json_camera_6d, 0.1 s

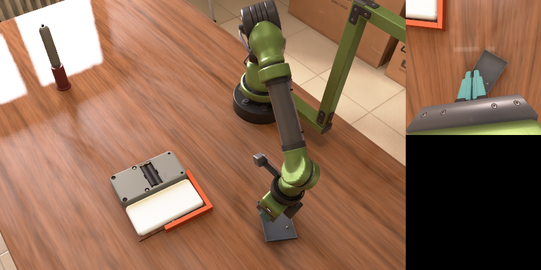R 155 187 959, -15 53 83, 69 -55 47, 6. Camera 912, 0 -65 -76
{"arm": {"position": [0.155, 0.187, 0.959], "rotation": [-0.706, -0.647, 0.286, 0.692, -0.546, 0.472], "gripper": 0.006}}

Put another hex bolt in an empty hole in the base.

{"arm": {"position": [0.137, 0.180, 0.962], "rotation": [-0.589, -0.754, 0.291, 0.791, -0.464, 0.399], "gripper": 0.000}}
